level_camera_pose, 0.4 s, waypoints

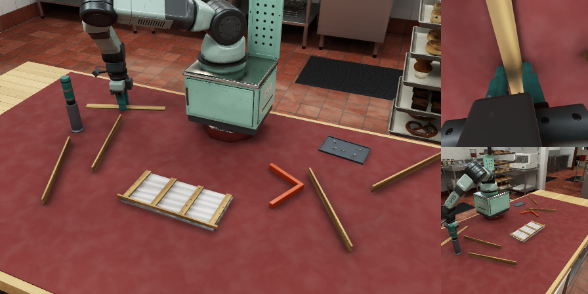R -377 797 1385, 1 100 7, -7 7 -99, 24. Camera 811, 0 59 81, 100 1 0
R406699596501600507493507401024

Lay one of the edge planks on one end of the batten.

R406693596501600507493507401021
